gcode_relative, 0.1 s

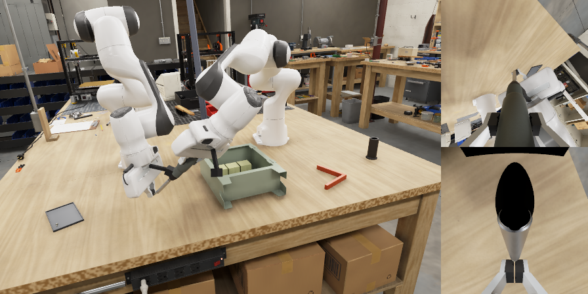R 528 -326 95, 10 17 -98, 86 -50 0, 2. L 601 -202 217, -36 -61 -70, 52 -76 40, 37. Camera 1413 -333 582, -89 26 -37, 30 95 -5

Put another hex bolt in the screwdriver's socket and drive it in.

T1 G91 G1 X0.1 Y0.1 Z0.0 A0.0 B0.0 C0.0 S0.0
T2 G91 G1 X-1.0 Y-1.0 Z-0.9 A0.0 B0.0 C0.0 S27.1
